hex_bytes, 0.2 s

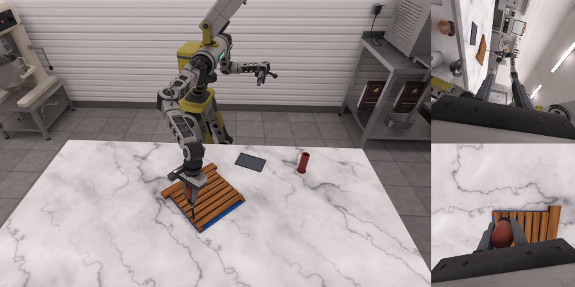R -108 803 621, -12 98 -16, -78 0 62, 32. L 259 749 1459, -32 -1 -95, 0 -100 1, 40. Base. Camera 987, -1 65 76, 100 1 0

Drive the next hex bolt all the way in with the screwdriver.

7FB7FC808800800800FFF800800800800800800A23800800800
